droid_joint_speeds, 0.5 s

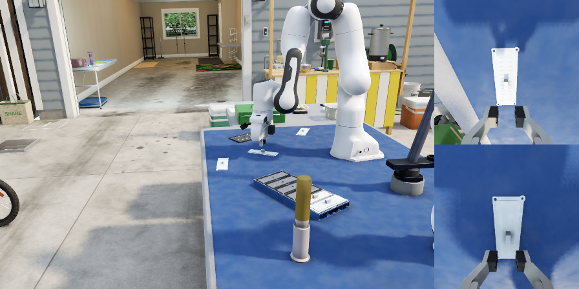R joints -16 12 4 159 -5 9 23, 426 -431 814, -1 0 -100, -50 -87 0, 24. L joints -36 14 -22 148 17 20 -83, 273 742 837, 0 -1 -100, -16 -99 1, 22. Camera 710 1047 1322, -5 -94 -33, -100 6 -3

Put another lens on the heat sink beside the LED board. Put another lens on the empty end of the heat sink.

[0.00, 0.00, 0.00, 0.00, 0.00, 0.00, 0.00, 0.70, -0.08, 0.13, 0.10, -0.05, 0.14, -0.09, -0.09, 0.73]
